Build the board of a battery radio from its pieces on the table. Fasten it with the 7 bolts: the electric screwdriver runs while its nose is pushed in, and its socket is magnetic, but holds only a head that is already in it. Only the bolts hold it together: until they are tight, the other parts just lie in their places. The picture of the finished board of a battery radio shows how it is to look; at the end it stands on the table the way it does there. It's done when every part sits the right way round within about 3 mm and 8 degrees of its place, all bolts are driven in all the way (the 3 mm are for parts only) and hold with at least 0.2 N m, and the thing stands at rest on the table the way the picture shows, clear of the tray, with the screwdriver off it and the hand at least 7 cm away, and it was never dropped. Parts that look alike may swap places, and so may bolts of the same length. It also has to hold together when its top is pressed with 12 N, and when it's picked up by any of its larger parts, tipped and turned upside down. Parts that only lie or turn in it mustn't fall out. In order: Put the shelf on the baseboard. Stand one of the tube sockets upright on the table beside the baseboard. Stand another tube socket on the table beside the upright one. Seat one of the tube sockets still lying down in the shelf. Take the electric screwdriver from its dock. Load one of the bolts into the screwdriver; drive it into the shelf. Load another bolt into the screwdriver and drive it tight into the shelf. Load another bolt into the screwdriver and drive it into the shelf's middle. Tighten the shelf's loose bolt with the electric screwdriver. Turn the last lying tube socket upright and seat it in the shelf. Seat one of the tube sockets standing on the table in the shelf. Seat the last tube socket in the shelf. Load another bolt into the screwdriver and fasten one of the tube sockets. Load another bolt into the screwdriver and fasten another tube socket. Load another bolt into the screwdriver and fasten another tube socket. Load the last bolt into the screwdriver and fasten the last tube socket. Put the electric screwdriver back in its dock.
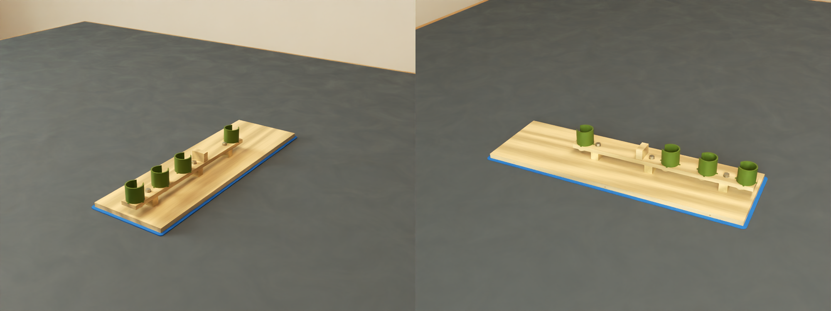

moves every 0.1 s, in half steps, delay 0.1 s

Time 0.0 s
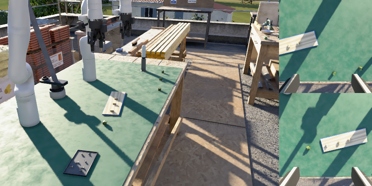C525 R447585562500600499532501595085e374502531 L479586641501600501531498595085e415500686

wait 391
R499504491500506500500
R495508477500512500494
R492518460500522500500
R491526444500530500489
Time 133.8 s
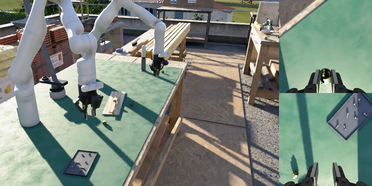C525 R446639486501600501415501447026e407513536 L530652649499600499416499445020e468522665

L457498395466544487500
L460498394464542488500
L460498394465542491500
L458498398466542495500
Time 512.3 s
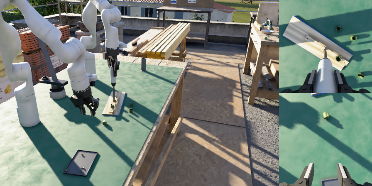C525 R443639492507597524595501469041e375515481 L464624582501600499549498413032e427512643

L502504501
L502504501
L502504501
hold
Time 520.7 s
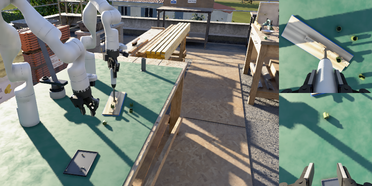C525 R443639492507597524595501469041e375515481 L464627583501600498549498413032e427512642

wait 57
L500500500
L500504500
L500508500
L500510500
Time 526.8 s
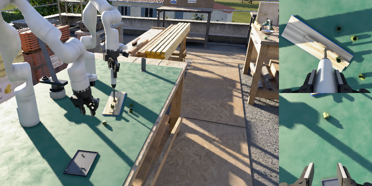C525 R443639492507597524595501469041e375515481 L464627583501600499549498413032e427513642

L500508500
L499510502
L499512502
L499510502500502500500
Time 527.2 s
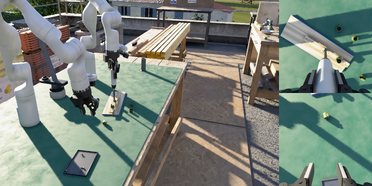C525 R443639492507597524595501469041e375515481 L464628583501600499549498413032e428513641

hold
hold
hold
L499510502
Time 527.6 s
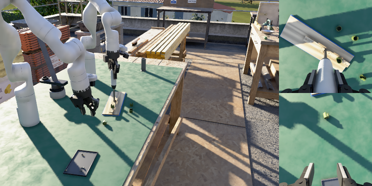C525 R443639492507597524595501469041e375515481 L465628583501600498548498412032e428513641

hold
hold
hold
L499510502
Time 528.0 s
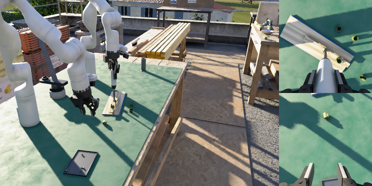C525 R443639492507597524595501469041e375515481 L465629583501600498548498412032e428513641

hold
L499510502500502500500
hold
hold
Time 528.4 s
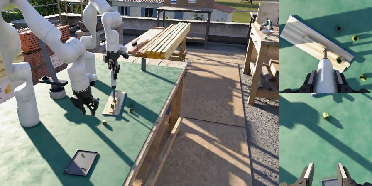C525 R443639492507597524595501469041e375515481 L465629583501600498548498412032e428513641

hold
L498510499
hold
hold
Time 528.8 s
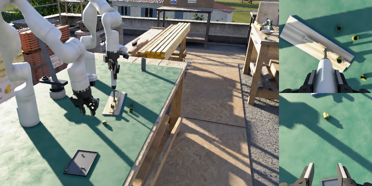C525 R443639492507597524595501469041e375515481 L465629583501600499548498412032e428513641

L499508502
L499510502
hold
L499508502500502500500
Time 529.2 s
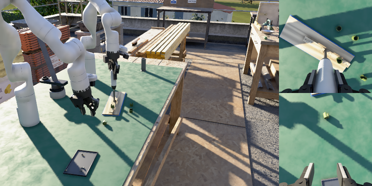C525 R443639492507597524595501469041e375515481 L465629583501600498548498412032e428513641

hold
L499510502
hold
hold
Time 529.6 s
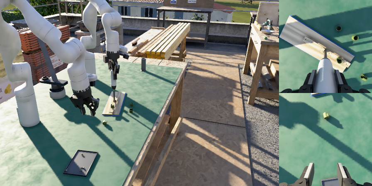C525 R443639492507597524595501469041e375515481 L465629583501600498547498412032e428513641

hold
hold
hold
hold
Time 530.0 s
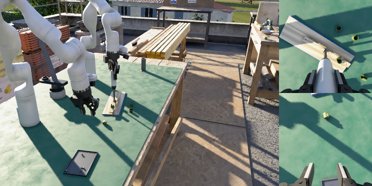C525 R443639492507597524595501469041e375515481 L465630583501600498547498412032e428513641

L498510499
L498510499500502500500
hold
hold
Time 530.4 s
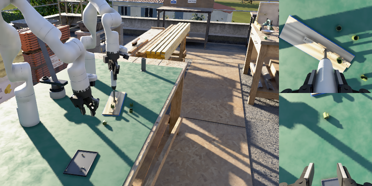C525 R443639492507597524595501469041e375515481 L465630583501600499546498411032e428513641

L499510502
L500498500500502500500
hold
hold
